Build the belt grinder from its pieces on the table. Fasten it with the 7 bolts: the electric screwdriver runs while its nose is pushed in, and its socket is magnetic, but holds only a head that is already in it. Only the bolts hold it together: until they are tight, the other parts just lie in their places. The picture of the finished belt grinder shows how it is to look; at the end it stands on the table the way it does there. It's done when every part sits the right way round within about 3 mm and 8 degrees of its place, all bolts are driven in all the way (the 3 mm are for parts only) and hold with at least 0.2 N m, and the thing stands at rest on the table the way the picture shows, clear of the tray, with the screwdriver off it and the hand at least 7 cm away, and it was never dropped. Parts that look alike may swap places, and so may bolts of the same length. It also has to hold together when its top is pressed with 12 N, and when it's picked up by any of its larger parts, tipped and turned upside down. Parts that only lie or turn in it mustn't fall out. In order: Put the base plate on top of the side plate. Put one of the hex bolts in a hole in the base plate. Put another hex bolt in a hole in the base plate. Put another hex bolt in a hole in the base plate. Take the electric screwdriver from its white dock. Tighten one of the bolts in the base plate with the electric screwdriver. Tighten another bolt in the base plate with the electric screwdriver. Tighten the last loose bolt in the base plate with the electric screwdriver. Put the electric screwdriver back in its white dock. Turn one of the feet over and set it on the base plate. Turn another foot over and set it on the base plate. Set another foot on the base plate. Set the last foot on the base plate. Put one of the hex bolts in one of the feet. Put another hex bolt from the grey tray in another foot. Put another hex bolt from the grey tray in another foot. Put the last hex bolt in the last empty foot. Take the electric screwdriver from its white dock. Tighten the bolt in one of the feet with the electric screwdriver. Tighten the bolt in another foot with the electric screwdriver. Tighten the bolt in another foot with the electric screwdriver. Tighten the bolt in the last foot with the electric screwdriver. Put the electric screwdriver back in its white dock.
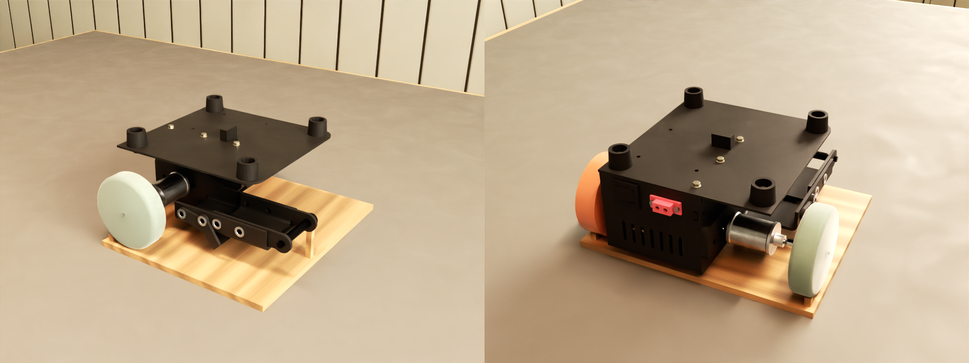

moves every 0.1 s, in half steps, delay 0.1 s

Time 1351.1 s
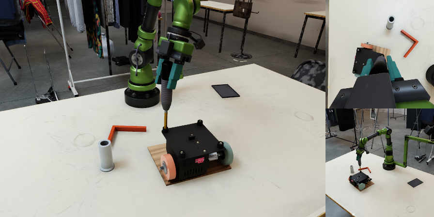C529 R502577421476594476430500572038e498513509

hold
hold
hold
hold
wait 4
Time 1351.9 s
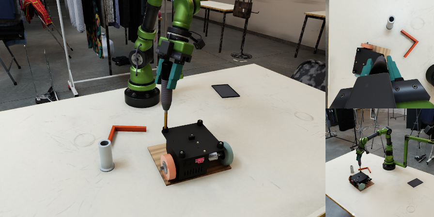C529 R502577421476594476430500572038e498513509

hold
hold
hold
hold
hold
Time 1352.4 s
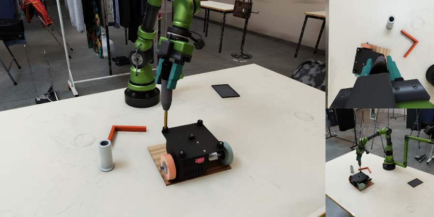C529 R502577421476594476430500572038e498513509

hold
hold
hold
hold
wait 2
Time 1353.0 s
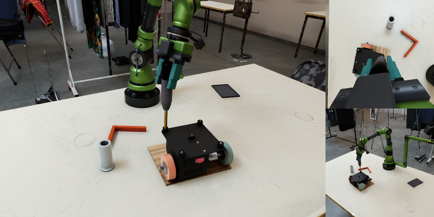C529 R502577421476594476430500572038e498513509

hold
hold
hold
hold
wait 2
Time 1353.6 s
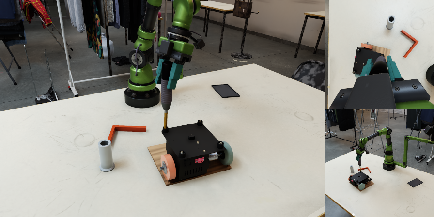C529 R502577421476594476430500572038e498513509

hold
hold
hold
hold
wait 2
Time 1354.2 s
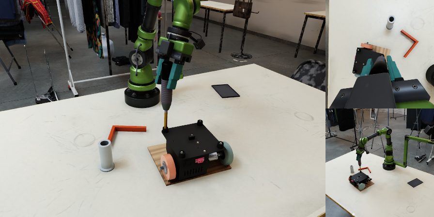C529 R502577421476594476430500572038e498513509

hold
hold
hold
hold
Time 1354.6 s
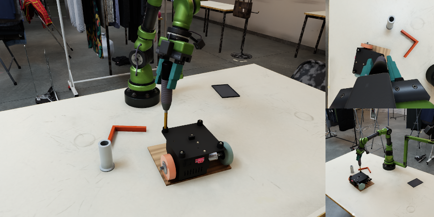C529 R502577421476594476430500572038e498513509

hold
hold
hold
hold
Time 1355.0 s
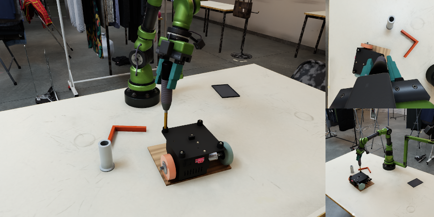C529 R502577421476594476430500572038e498513509

hold
hold
hold
hold
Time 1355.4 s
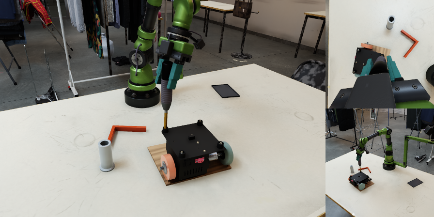C529 R502577421476594476430500572038e498513509

hold
hold
hold
hold
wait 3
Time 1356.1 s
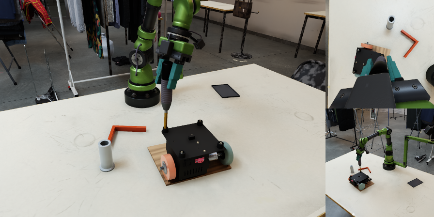C529 R502577421476594476430500572038e498513509

hold
hold
hold
hold
hold
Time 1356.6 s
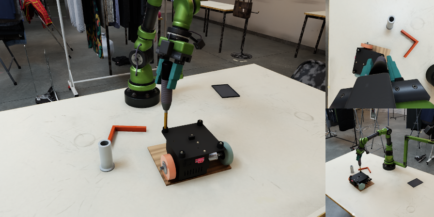C529 R502577421476594476430500572038e498513509

hold
hold
hold
hold
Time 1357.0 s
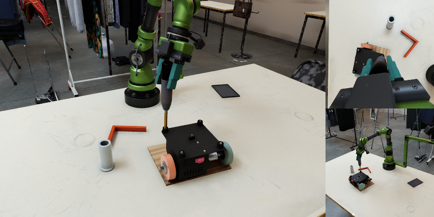C529 R502577421476594476430500572038e498513509

hold
hold
hold
hold
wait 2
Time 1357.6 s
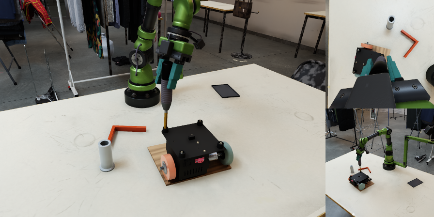C529 R502577421476594476430500572038e498513509

hold
hold
hold
hold
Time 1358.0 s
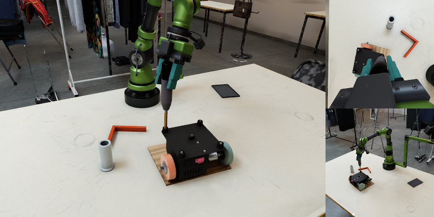C529 R502577421476594476430500572038e498513509

hold
hold
hold
hold
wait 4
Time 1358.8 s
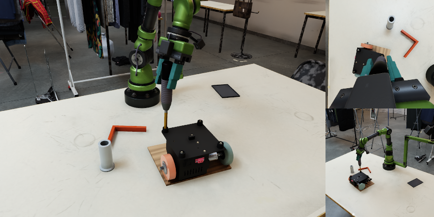C529 R502577421476594476430500572038e498513509

hold
hold
hold
hold
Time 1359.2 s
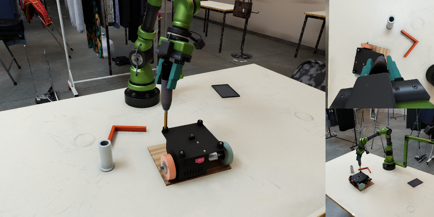C529 R502577421476594476430501572038e498513509

hold
hold
hold
hold
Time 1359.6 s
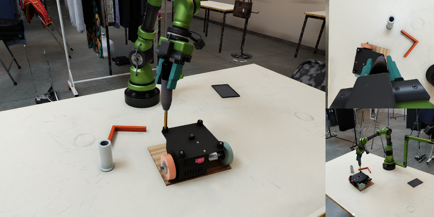C529 R502577421476594476430500572038e498513509

hold
hold
hold
hold
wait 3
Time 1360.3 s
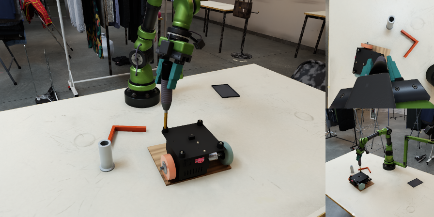C529 R502577421476594476430500572038e498513509

hold
hold
hold
hold
hold
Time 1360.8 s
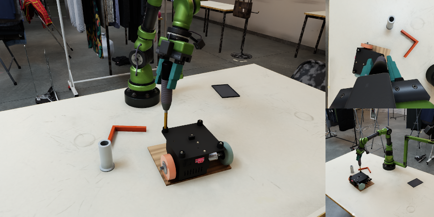C529 R502577421476594476430500572038e498513509

hold
hold
hold
hold
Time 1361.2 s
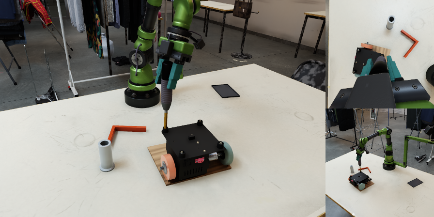C529 R502577421476594476430500572038e498513509

hold
hold
hold
hold
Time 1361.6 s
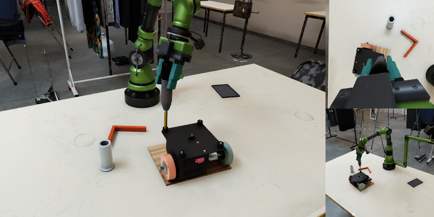C529 R502577421476594476430500572038e498513509

hold
hold
hold
hold
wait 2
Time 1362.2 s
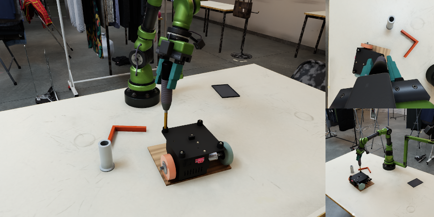C529 R502577421476594476430500572038e498513509

hold
hold
hold
hold
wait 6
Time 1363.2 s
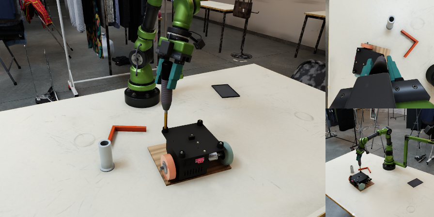C529 R502577421476594476430500572038e498513509

hold
hold
hold
hold
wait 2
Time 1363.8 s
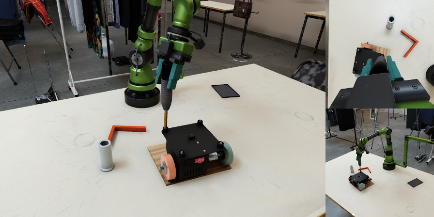C529 R502577421476594476430500572038e498513509

hold
hold
hold
hold
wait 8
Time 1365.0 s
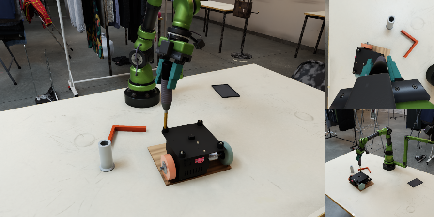C529 R502577421476594476430501572038e498513509

hold
hold
hold
hold
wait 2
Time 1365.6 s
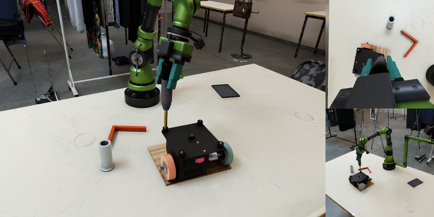C529 R502577421476594476430501572038e498513509

hold
hold
hold
hold
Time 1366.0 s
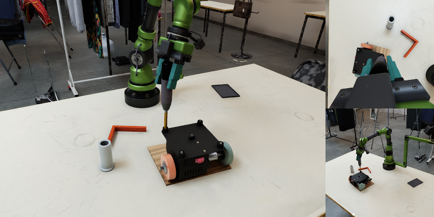C529 R502577421476594476430501572038e498513509

hold
hold
hold
hold
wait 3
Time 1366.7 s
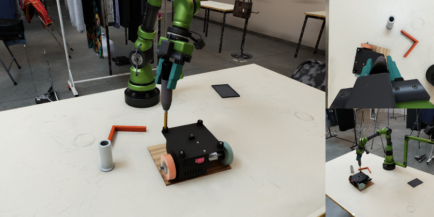C529 R502577421476594476430501572038e498513509

hold
hold
hold
hold
hold
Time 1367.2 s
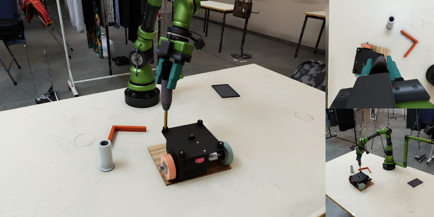C529 R502577421476594476430501572038e498513509

hold
hold
hold
hold
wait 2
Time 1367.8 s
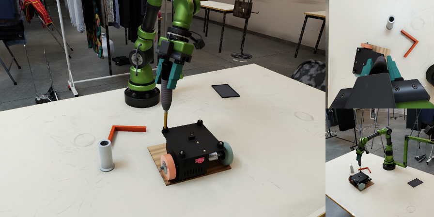C529 R502577421476594476430501572038e498513509

hold
hold
hold
hold
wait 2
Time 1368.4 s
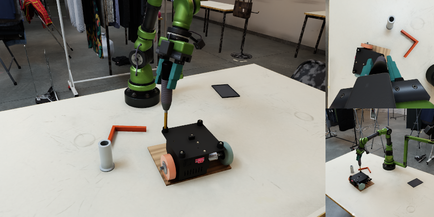C529 R502577421476594476430501572038e498513509

hold
hold
hold
hold
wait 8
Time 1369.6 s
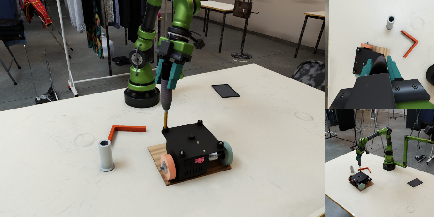C529 R502577421476594476430501572038e498513509

hold
hold
hold
hold
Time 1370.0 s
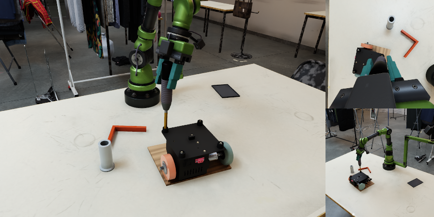C529 R502577421476594476430501572038e498513509

hold
hold
hold
hold
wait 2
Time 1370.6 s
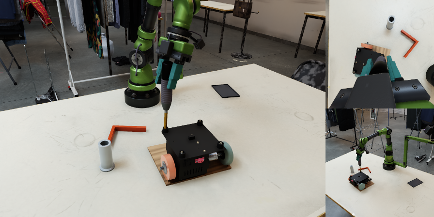C529 R502577421476594476430501572038e498513509

hold
hold
hold
hold
hold
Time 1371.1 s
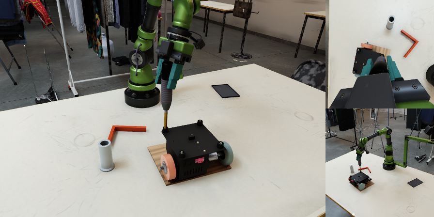C529 R502577421476594476430501572038e498513509

hold
hold
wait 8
R500506502
R500502502e508502503
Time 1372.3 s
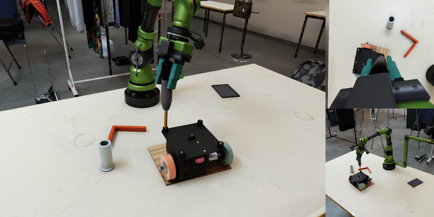C529 R502577421476594476430501572038e498513509

R500494500
R502484500e510502502
R508476499501500504500
R518468497501502508500
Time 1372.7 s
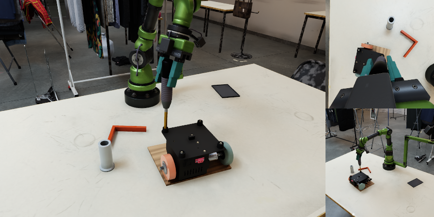C529 R503576421475594476431500572038e499513510

R536470497501504510500e543516490
R552476498501506510500
R565488504499504510500
R570496512499500508500
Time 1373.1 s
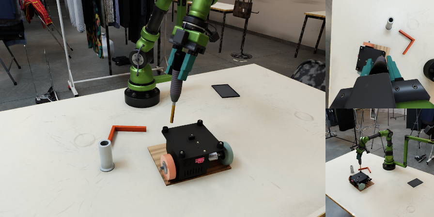C529 R512569420468592478433494574038e507517508

R571496526500498500500
R566492537499498494500
R554490538499496490500
R542490536500496488500
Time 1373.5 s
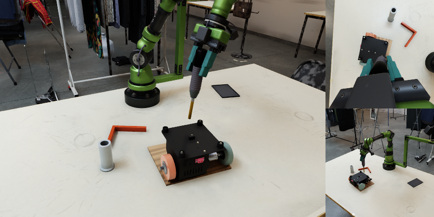C529 R527568426468592477432495573038e513518510

R526490528501498490500
R515490518501498492500
R507494509
hold
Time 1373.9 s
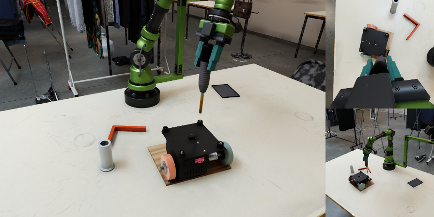C529 R532567431475594476430500572038e509516513

R500498500
hold
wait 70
R500504500498500500500
R500512500
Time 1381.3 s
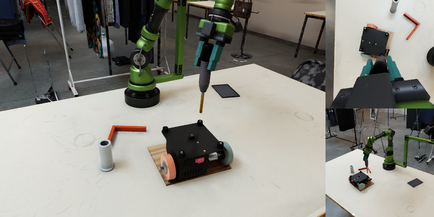C529 R532567432476594477430500572038e509516514

R500520500
R502528500498500498500
R502524500
R500512500500500500500
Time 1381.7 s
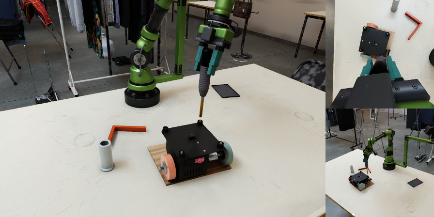C529 R532571432476594475430501572038e509516514

hold
hold
hold
hold
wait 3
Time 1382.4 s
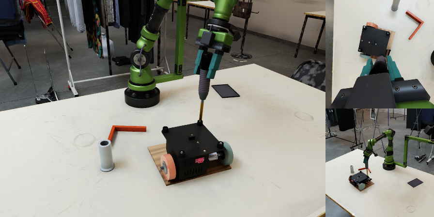C529 R532573432476594475430501572038e509516514

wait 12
R500498502
R503500504
hold
R500498502
hold
hold
hold
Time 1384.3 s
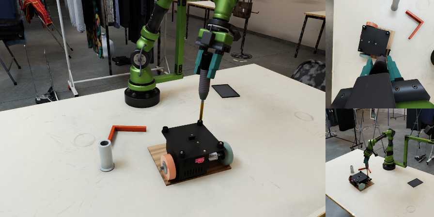C529 R532573432476594475430501572038e509516515

hold
hold
hold
hold
hold
hold
hold
hold
hold
hold
hold
hold
hold
hold
hold
hold
hold
R498498500
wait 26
R500502500
R502504500
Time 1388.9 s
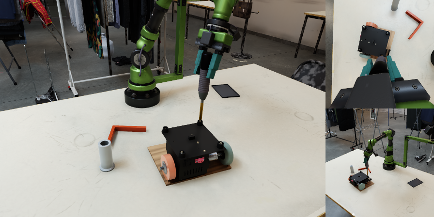C529 R532573432476594475430501572038e508516515

R502504502
hold
R500500500e491498495
R500498498
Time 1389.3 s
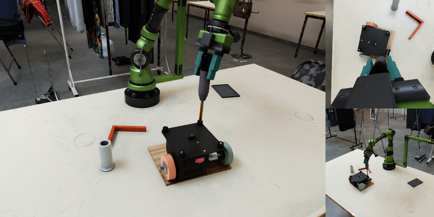C529 R532574432476594475430501572038e509516515

R499498496
hold
hold
hold
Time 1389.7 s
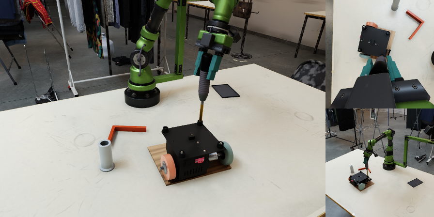C529 R532574432476594475430501572038e508516514

hold
hold
hold
hold
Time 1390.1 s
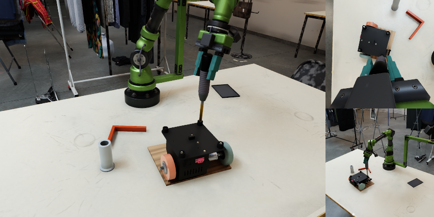C529 R532574432476594475430501572038e508516514

hold
hold
hold
hold
